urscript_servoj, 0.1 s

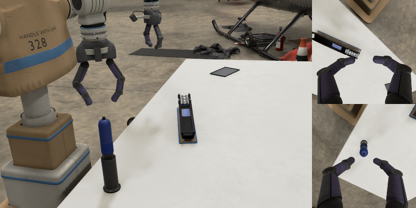R joints 132 29 -127 94 -73 33 116, 422 -291 263, -1 0 -100, 84 54 0, 46, tips 0 -32 146, 0 31 146. L joints 132 30 -122 105 -72 31 112, 392 257 261, 0 -1 -100, -67 74 0, 40, tips 0 28 130, 0 -28 131. Torso joints 480. Base. Camera 795 -1020 558, -28 89 -37, 96 28 -6
servoj([2.2978, 0.5122, -2.2138, 1.6398, -1.2763, 0.5780, 2.0184]) # right
rq_move(161) # right
set_thumb([0.000, -0.032, 0.146]) # right
set_index([0.000, 0.031, 0.146]) # right
servoj([2.3066, 0.5230, -2.1206, 1.8250, -1.2620, 0.5426, 1.9570]) # left
rq_move(175) # left
set_thumb([0.000, 0.028, 0.130]) # left
set_index([0.000, -0.028, 0.131]) # left
set_torso([0.480])
set_base([0.000, 0.000, 0.0000])

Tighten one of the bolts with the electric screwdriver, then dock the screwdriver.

servoj([2.3033, 0.5053, -2.2375, 1.6408, -1.2537, 0.5839, 1.8142]) # right
rq_move(160) # right
servoj([2.3064, 0.5225, -2.1208, 1.8241, -1.2622, 0.5432, 1.9567]) # left
rq_move(174) # left
set_index([0.000, -0.027, 0.130]) # left
